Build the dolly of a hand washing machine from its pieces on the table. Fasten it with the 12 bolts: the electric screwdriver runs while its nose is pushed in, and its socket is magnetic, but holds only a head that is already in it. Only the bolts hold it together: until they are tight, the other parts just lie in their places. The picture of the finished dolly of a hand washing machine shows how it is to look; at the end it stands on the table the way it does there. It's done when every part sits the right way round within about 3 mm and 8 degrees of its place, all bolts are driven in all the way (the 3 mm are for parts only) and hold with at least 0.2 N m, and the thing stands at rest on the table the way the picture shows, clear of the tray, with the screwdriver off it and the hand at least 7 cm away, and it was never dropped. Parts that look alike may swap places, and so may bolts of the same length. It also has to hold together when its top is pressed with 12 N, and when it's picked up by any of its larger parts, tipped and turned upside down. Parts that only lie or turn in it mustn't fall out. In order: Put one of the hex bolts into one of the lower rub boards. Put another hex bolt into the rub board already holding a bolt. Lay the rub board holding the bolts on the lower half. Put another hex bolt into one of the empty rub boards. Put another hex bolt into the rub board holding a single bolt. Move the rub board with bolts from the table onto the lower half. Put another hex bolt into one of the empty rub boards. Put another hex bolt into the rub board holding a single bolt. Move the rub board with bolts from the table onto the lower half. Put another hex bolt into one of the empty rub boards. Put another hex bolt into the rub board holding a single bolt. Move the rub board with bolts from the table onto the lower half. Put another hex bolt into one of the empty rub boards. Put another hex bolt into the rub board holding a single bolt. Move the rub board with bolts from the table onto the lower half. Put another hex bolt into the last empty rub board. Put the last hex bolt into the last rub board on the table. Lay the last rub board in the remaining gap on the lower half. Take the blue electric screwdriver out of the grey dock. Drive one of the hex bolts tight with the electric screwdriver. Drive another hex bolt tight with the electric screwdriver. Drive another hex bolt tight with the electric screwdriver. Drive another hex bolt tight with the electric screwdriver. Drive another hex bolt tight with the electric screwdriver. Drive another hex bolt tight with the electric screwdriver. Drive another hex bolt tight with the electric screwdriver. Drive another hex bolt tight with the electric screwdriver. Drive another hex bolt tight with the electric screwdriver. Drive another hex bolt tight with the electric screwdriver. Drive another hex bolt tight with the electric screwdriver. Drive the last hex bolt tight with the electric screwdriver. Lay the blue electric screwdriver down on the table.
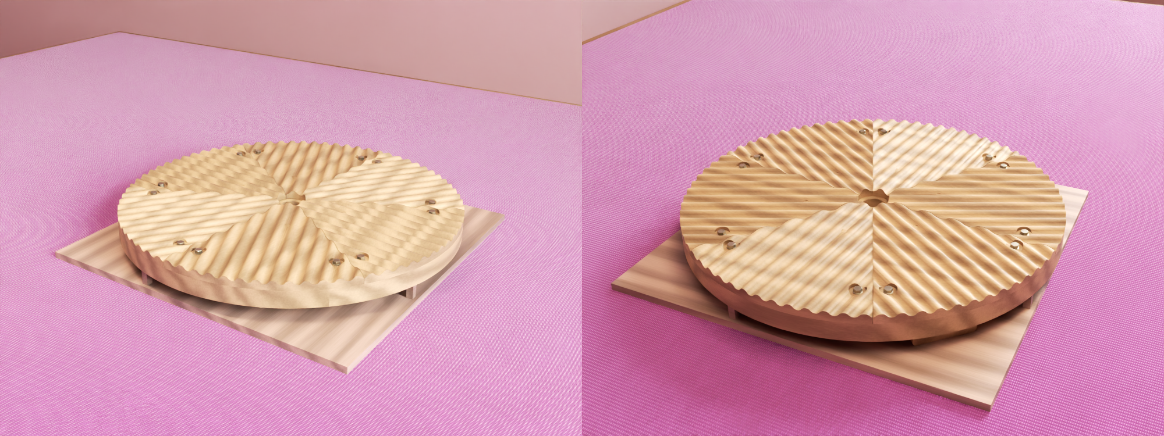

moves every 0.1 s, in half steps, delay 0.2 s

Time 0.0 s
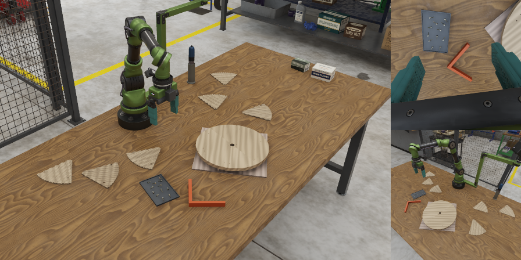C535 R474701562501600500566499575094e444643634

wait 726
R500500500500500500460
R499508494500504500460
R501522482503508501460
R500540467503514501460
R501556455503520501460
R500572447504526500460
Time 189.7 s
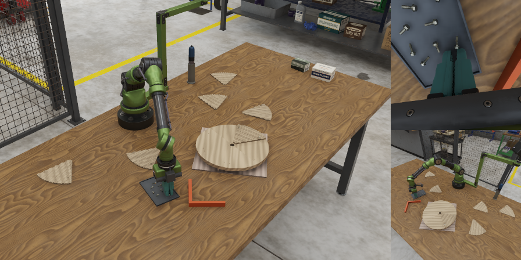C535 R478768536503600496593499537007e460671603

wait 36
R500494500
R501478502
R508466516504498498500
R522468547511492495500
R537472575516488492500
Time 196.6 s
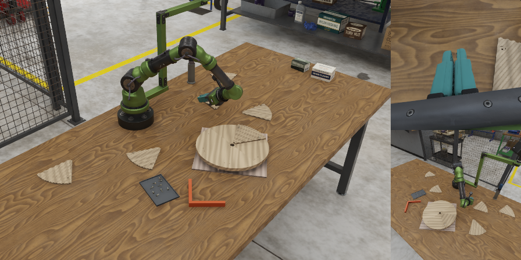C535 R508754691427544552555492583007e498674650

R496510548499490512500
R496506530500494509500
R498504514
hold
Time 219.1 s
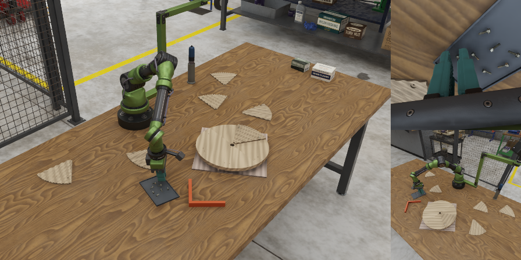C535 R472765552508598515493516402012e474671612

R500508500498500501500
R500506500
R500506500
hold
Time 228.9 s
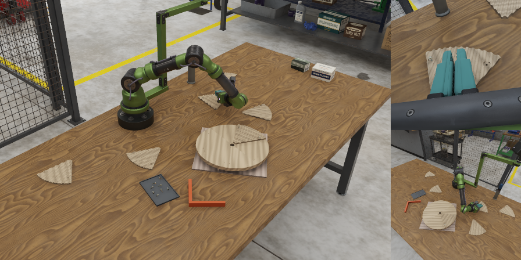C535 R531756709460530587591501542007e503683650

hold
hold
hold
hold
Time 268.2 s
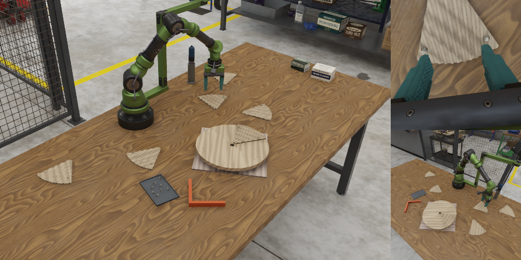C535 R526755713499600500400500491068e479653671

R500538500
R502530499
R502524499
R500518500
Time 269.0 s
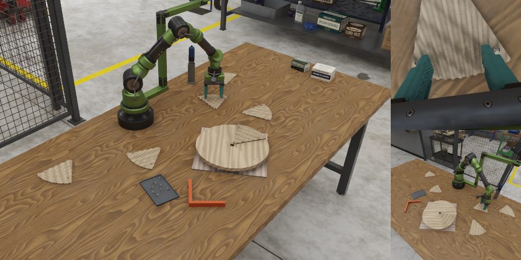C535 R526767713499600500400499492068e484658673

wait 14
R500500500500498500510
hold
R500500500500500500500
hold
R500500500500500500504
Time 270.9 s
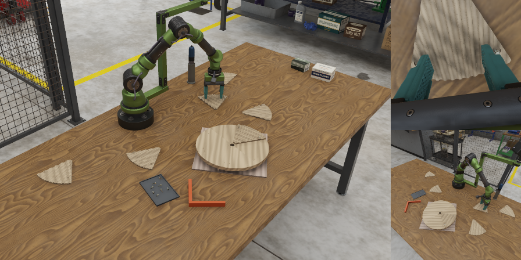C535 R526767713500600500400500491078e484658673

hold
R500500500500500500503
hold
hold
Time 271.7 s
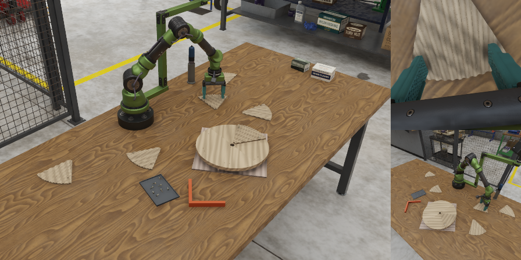C535 R526767713500600500400500491087e484658672

hold
hold
hold
hold
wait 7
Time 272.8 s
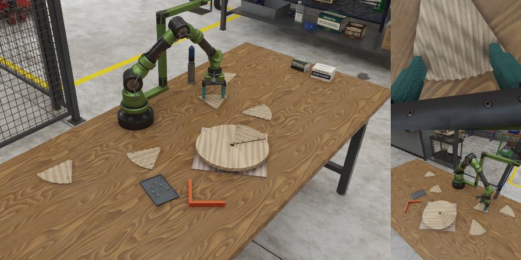C535 R526767713500600500400500491089e484658672

hold
hold
hold
hold
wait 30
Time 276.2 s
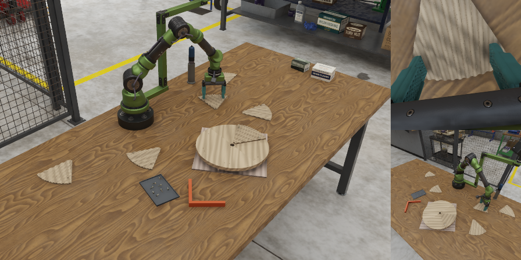C535 R526767713499600500400500491089e484658672

hold
hold
hold
hold
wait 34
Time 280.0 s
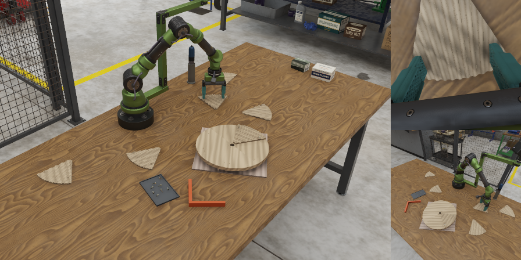C535 R526767713500600500400500491089e484658672

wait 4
R500494500
R499478498
R505464491500506500500
R514460474500516500500
R525464453500526500500
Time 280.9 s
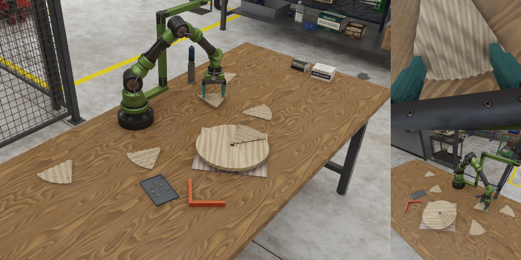C535 R526763712500600500400500492089e482656671

R534474436500534500500
R539482427500538500500
R542486423500538500500
R540486424500536500500
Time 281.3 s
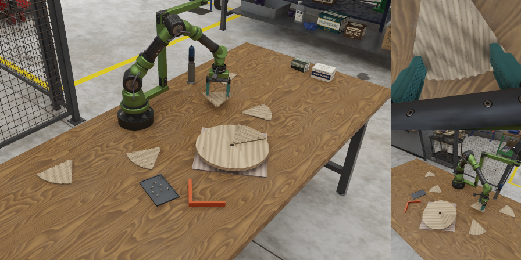C535 R533757700500600501401500516089e480654666

R540486424500536500500
R540488424500538500500
R536490421498538501500
R536492420498536501500
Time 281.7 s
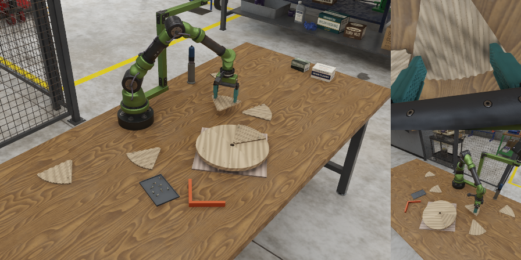C535 R542754684500600501409499542089e480654660

R536492420500536500500
R534492420500536500500
R531492420499536498500
R530494418499536498500
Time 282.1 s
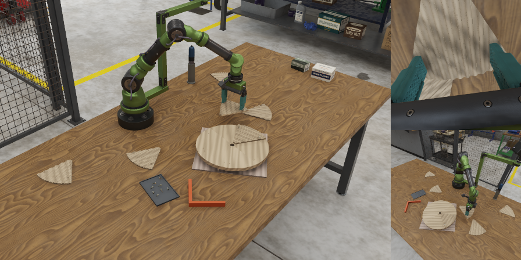C535 R549752666499600501424499565089e483656655

R530494418500538500500
R530494418500538500500
R530494418500536500500
R528496419500536500500
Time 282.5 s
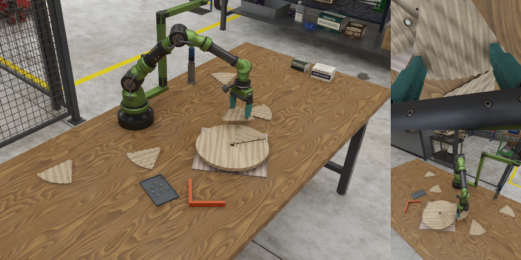C535 R555750648500600501446499584089e485659650

R526498418500538500500
R526500418500536500500
R526500418497536499500
R523500417497536499500
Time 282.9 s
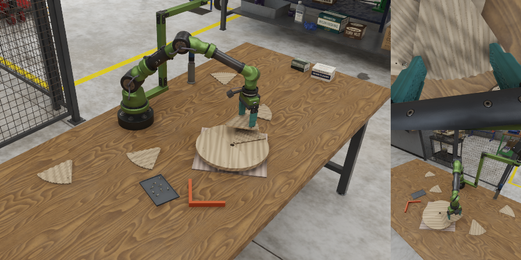C535 R561750631500600502470498595089e490665644

R522500419500536500500
R521502417500538500500
R521502417499536498500
R520502420499534498500
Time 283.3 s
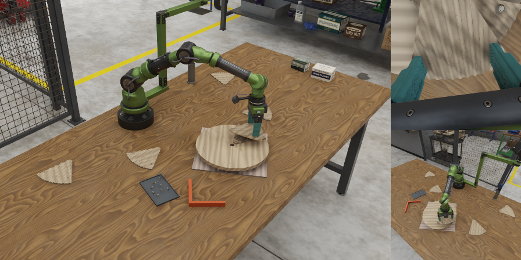C535 R566750613500600501498499600089e495675638

R518506430500530500500
R516510449500524500500
R514516469500514500500
R513516485499508498500
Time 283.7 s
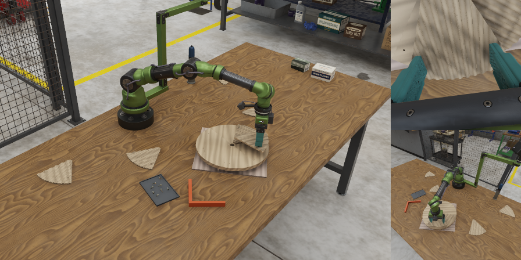C535 R570751598500600501520499598089e500689631

hold
hold
hold
hold
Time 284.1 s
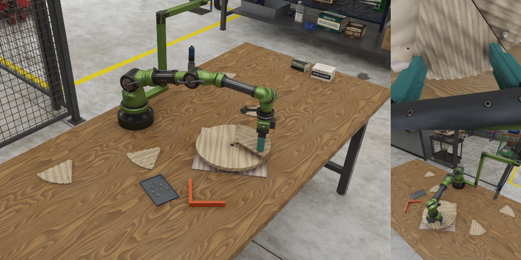C535 R571753596501600501524499597089e501695629

hold
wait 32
R499502498
R497506499498500496500
R496512500497500495500
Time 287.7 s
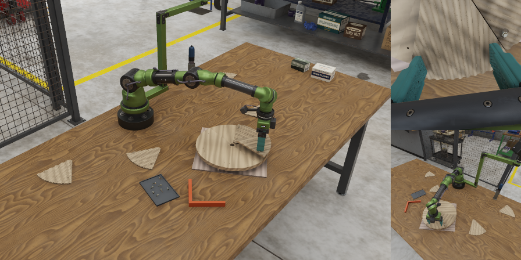C535 R571753596501600501523499597089e501695629

R496514502
R498514501
R497510499
R497506499
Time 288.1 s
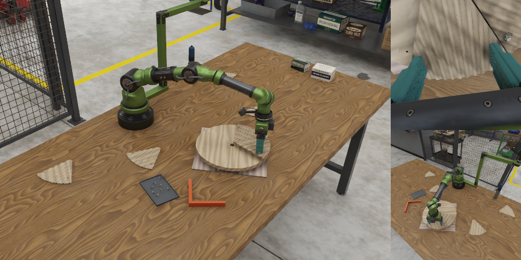C535 R571756596503600500523499597089e499689630

R498504501
R496504502
R498504501
R500502500
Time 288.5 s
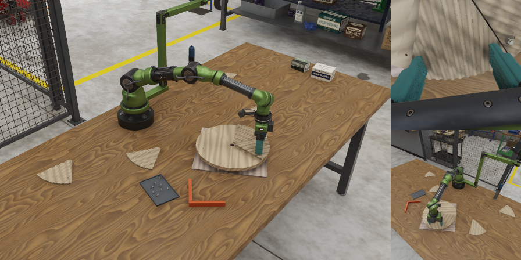C535 R570758596503600500523499597088e499689630

R500504500
hold
hold
hold
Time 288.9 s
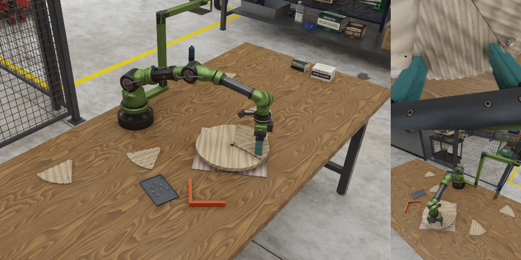C535 R570758596503600499523500597088e499689630

hold
hold
hold
hold
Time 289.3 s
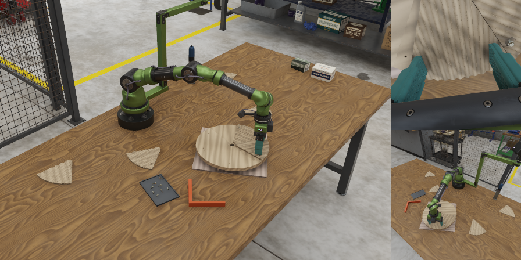C535 R570758596503600499523500597088e499689630

R500502500500500500491
hold
R500500500502500499481
R500498500
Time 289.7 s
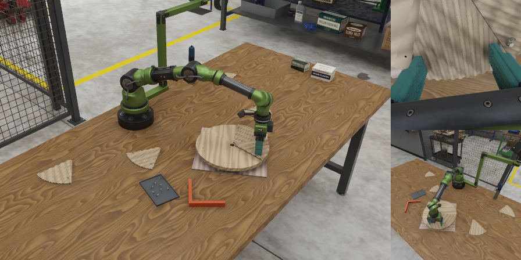C535 R570758596503600499523500597088e499688630

hold
hold
hold
hold
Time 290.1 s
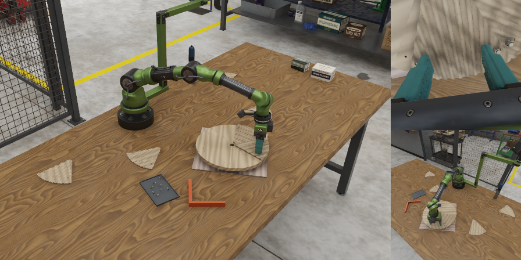C535 R570758596504600500523499597069e499688630

hold
hold
hold
hold
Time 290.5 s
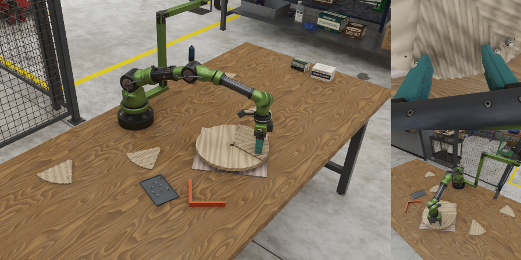C535 R570758596504600500523499597069e499688630

hold
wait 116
R499492498
R499476498
R484468490501500502460
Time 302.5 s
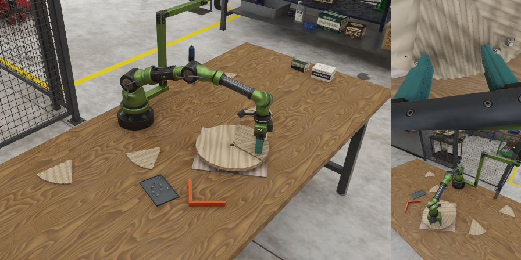C535 R570757596504600500523499597069e499688630

R456476476501502502460
R432486463502504504460
R418492456502504504500
R411496451502504504500
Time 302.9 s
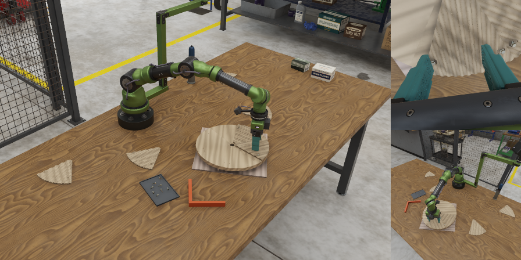C535 R562752592503600501525499597069e493679628

R409496452504506505460
R407498452504506505471
R407500455503504503500
R406502458503504503500
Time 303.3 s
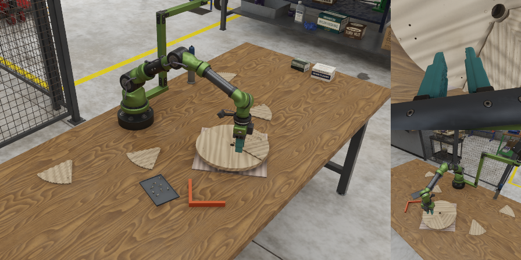C535 R542751581500600503529497596029e483669624

R406504458505504502500
R405506460505504502500
R404508463503504503500
R406508464503506503500
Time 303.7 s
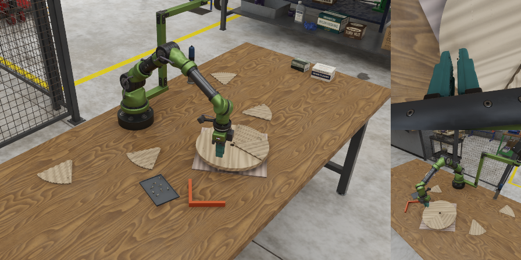C535 R522752573500600506531494595012e473663620

R407510466505506502500
R405512467504504500500
R405514467504504500500
R406516468504504500500
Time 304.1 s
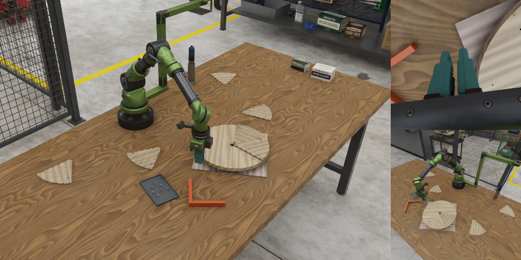C535 R501755565499600509535492593012e464660617

R405518471504504500500
R410518473504504500500
R423516476504504500500
R439514482504504500500
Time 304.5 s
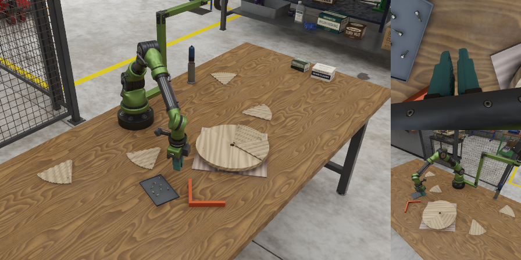C535 R481758559500599513538488592012e456659612

R457508487
R473504490500502500500
hold
R497502499
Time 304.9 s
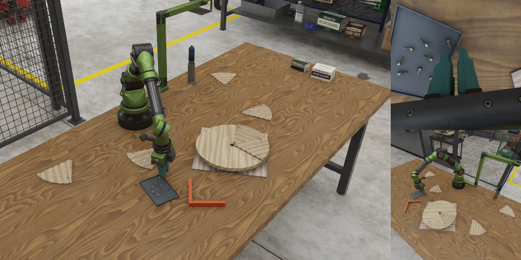C535 R471760556501599514540487591012e452660610

hold
R500500500
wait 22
R496502502499498503500
R493506503497496508500
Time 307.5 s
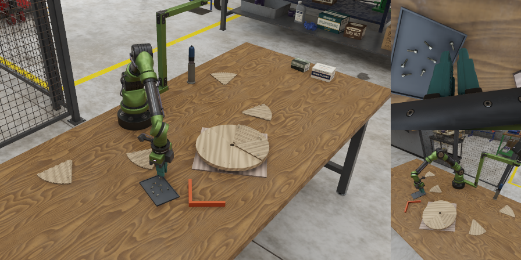C535 R471760556500599514540487591012e452660610

R488510503493494514500
R483514506491490518500
R481514507491490519500
R485512505492492517500
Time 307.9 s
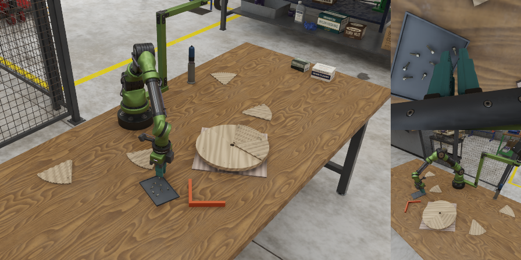C535 R468762556491599510536494593012e454660611

R488512503495494513500
R491512504495496509500
R495512503498498505500
R497510499
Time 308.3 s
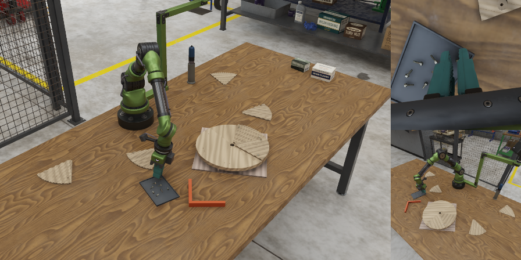C535 R466765558481598505532502595012e458660613

R500510500
R501508502
R501506502
R500506500
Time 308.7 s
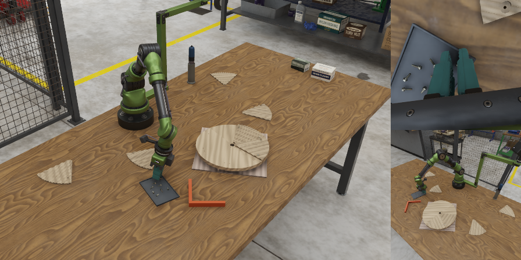C535 R465767558480598505532502595012e458661612

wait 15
R500502500500500500497
R500502500500500500508
hold
hold
hold
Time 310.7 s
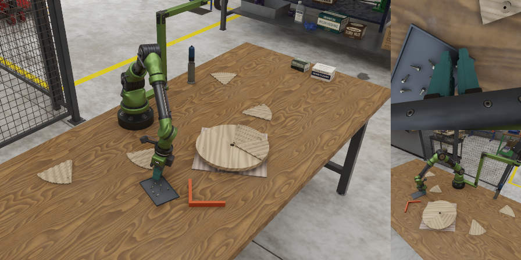C535 R465768558480598505532502595012e459661612

R499502498498500501508
hold
hold
hold
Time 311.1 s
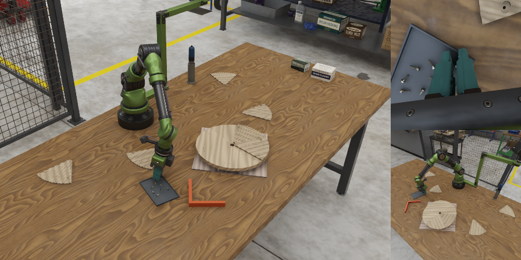C535 R465768558479598505532502595010e459661612

hold
R499502498499500498508
hold
R499502498500500500508
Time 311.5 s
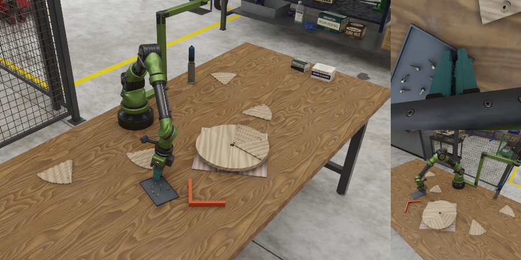C535 R465768558479598505532502595007e458661612

hold
hold
hold
hold
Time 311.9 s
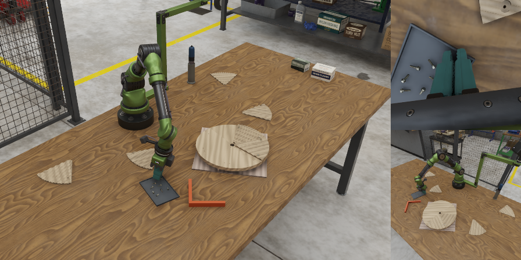C535 R465768558480598505532502595007e458661612

hold
hold
hold
hold
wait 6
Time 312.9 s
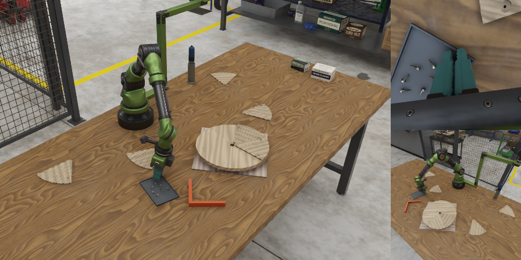C535 R465768558480598505532502595007e458661612

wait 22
R500498500500500500490
R500486500
R499476503502504499500
R500476504505514496500
R499484507507524492500
R498488510511530490500
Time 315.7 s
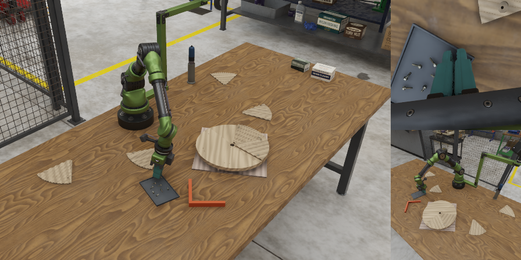C535 R465764558481598506534501594007e457660613

R495490513513532490500
R494492516513532490500
R494494516514532491500
R494494516516532492500
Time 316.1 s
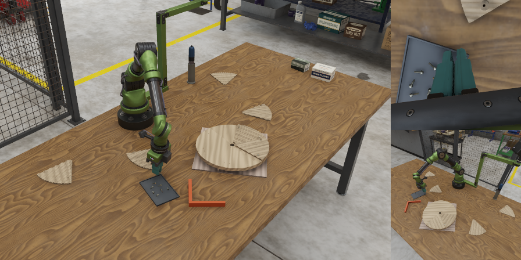C535 R465762560490598517554490584007e454659611

R492496517516532492500
R492496517515532495500e492504493
R492494517517532494500
R494494516517530494500
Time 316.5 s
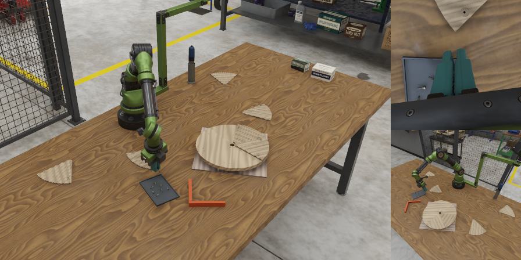C535 R463761564502596529571478567007e451660609

R491496515518530496500
R492496517519532498500
R494496516521530497500
R494496516521530497500
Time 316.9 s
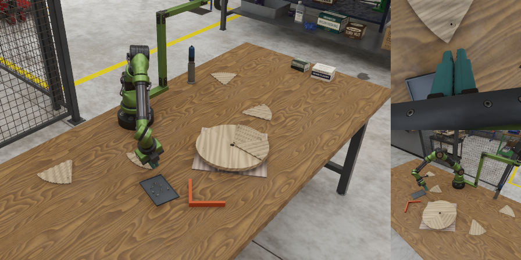C535 R462759567513591540583468545007e448662607

R492496517522530499500
R492496517522528501500
R494496516522528501500
R492498517524528500500
